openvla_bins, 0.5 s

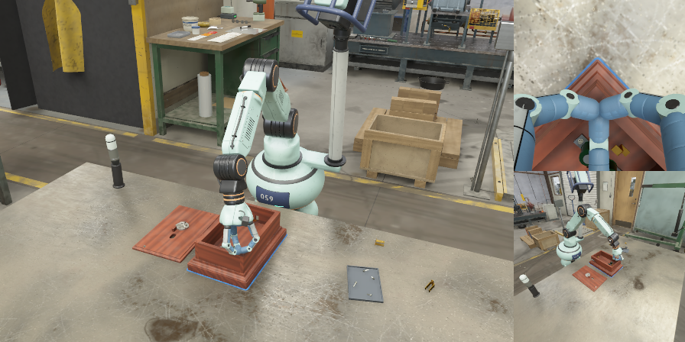R -48 236 1321, 10 98 15, -98 7 20, 0, tips 0 -8 132, 7 4 132, -7 4 133. Base. Camera 907, 2 -89 -45

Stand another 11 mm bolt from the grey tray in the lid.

127 104 124 128 128 128 0 128 128 128 128 128 128 128 128 128 128 128 128
